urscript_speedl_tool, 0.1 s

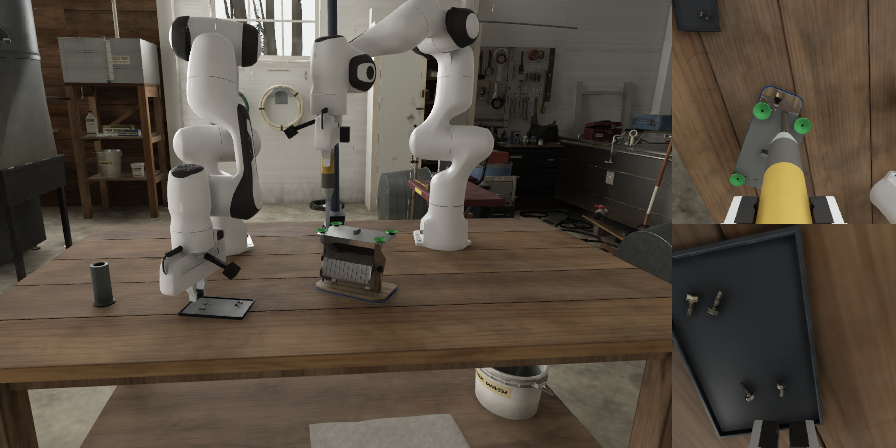R -311 429 964, 0 100 0, -31 0 -95, 7. L -19 150 1142, -1 100 1, 12 -1 99, 32. Camera 473, 0 27 96, 100 -1 0

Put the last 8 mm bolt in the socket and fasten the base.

speedl(in_tool([0.000, 0.000, 0.000, 0.00, 0.00, 0.00]), a=5) # right
rq_move(228) # right
speedl(in_tool([-0.003, 0.024, 0.002, 0.00, 0.00, 0.00]), a=5) # left
rq_move(253) # left
